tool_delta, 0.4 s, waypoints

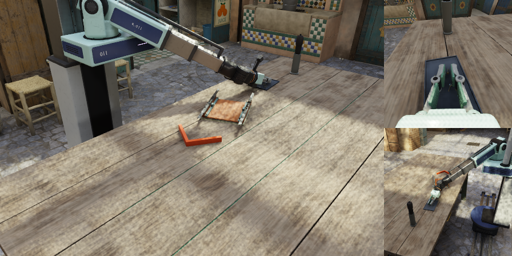R 381 585 1522, 71 34 61, 65 0 -76, 12. Base. Camera 610, 0 50 87, 100 0 0

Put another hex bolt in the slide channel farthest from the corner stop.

R499499502495500502500 B500500500
